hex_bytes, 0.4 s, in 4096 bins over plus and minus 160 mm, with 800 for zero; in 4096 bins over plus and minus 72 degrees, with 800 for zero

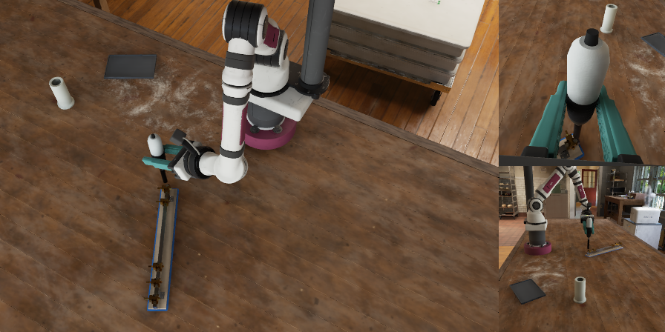R -227 932 647, -76 47 45, 51 0 86, 30. Camera 1848, -1 84 55, 100 1 0

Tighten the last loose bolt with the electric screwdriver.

7877FE817800800800FFF
